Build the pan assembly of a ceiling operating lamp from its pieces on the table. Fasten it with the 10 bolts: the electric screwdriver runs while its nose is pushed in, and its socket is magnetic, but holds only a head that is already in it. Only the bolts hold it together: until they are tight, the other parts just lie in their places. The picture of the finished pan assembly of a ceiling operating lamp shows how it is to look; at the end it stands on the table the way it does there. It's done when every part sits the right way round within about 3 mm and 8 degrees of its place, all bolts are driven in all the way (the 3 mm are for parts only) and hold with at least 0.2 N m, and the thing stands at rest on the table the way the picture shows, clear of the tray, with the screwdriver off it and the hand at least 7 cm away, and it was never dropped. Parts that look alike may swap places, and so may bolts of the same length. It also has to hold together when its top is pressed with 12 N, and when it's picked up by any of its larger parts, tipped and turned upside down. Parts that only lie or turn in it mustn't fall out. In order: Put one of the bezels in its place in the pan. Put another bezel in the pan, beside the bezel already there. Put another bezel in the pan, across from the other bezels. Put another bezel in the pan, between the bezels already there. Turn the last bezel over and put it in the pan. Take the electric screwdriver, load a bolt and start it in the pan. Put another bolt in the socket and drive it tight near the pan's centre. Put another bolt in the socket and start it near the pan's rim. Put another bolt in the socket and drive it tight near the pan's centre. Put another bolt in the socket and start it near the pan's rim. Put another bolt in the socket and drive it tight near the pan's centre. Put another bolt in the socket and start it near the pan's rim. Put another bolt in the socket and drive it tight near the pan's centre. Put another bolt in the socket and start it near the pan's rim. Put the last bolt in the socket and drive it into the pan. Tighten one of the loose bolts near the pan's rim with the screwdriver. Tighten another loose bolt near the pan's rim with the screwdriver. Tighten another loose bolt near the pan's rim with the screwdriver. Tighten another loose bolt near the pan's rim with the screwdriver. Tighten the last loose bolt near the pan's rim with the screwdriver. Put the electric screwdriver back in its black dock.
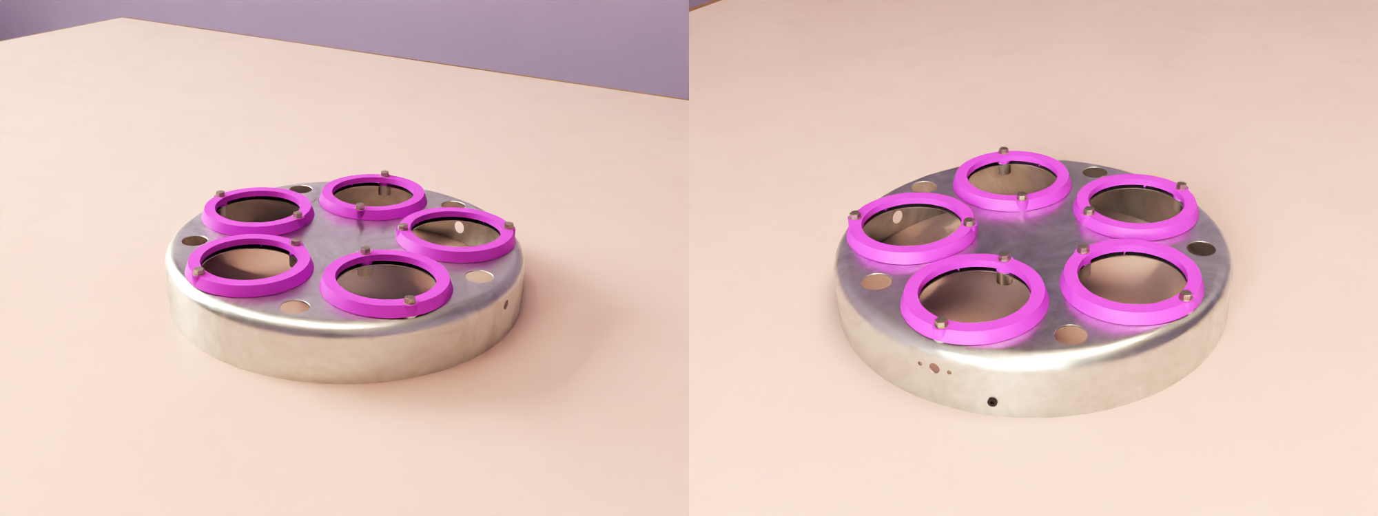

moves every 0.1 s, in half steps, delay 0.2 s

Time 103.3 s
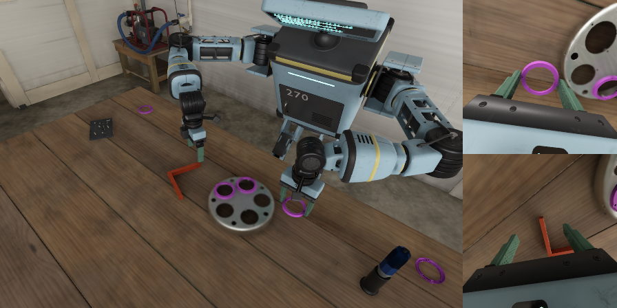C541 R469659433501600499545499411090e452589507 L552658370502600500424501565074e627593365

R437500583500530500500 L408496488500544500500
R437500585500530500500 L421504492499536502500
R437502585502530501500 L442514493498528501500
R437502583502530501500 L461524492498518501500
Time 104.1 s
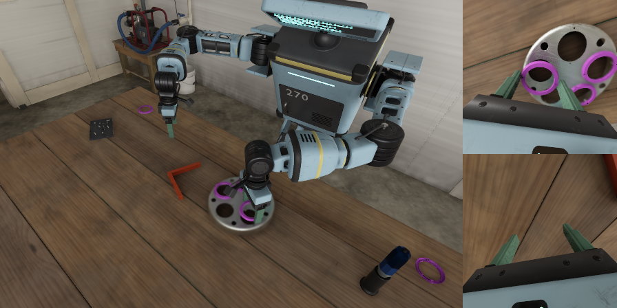C541 R442660470501600499502499400090e455592544 L521660367501600500465501594074e596597377

R437502583502530501500 L500510500
R439504581500530500500e522512543
R439504581500530500500 Le501496498
R437502583500528500500e517510529
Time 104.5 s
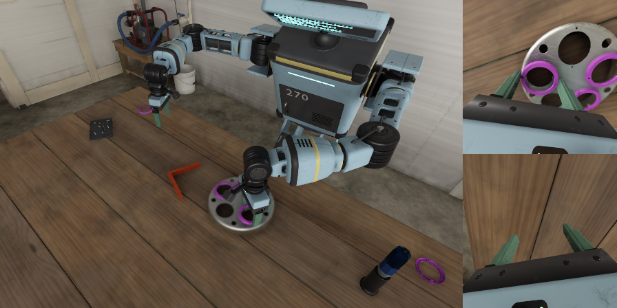C541 R428661488501600500479500402090e460593556 L520664367501600500466501594074e596599377

R435500582499528502500
R437504585502530501500 L502504501
R438502581502530501500
R440504579502528501500
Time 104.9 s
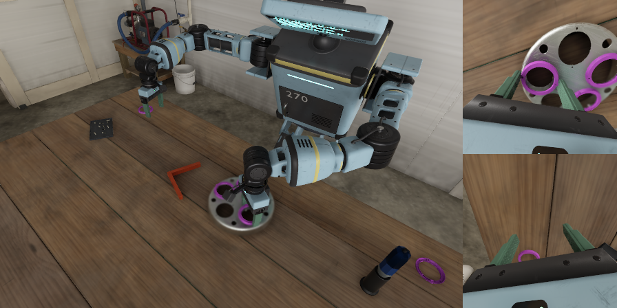C541 R415661506501600499458500409090e464595563 L521665367501600500466501594074e596599377

R446508573499526502500
R453516560499522502500
R463524546502516501500
R475530531502510501500
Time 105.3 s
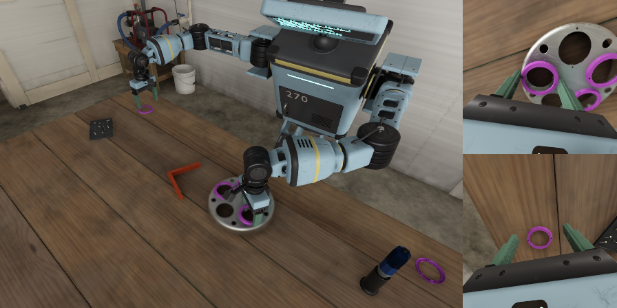C541 R402662523501600499440500420090e465595564 L521664367501600500466501594074e596599377

R487532519499506502500
R494530509499504502500
R499524504
R500516500
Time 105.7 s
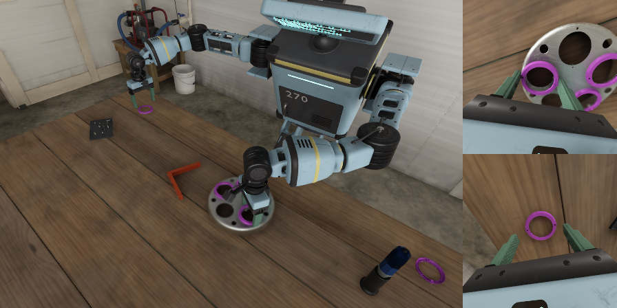C541 R396668531500600499433500426090e464595562 L521664367501600500466501594074e596599377

R500510500
hold
hold
hold
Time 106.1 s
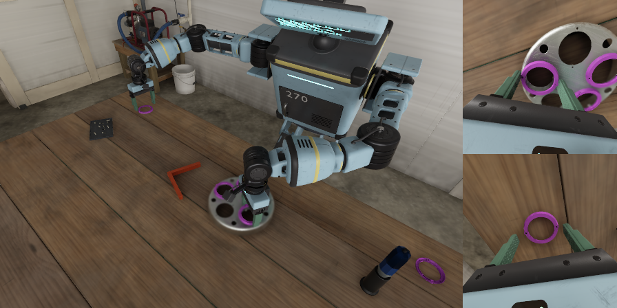C541 R396672531500600500432500426090e463596561 L521664367501600500466501594074e596599377

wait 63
R501502498 L500502500
R499506496 L498508499498500499500
R497512495 L498512499
R499514498 L498512499
R500512500 L498510499
